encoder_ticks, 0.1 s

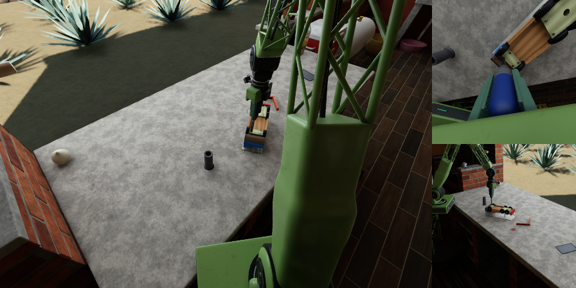R joints 7 24 125 -1 33 -44, 646 -77 203, -4 -1 -100, 61 -79 -2, 32. Torso joints 580. Base. Head -8 48. Camera 17 184 740, 66 -9 -74, -14 -99 0
2131,2320,3468,2034,2429,1550,32,580,0,0,2048,1958,2594

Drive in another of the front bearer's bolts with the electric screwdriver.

2129,2322,3473,2024,2411,1561,0,580,0,0,2048,1959,2595
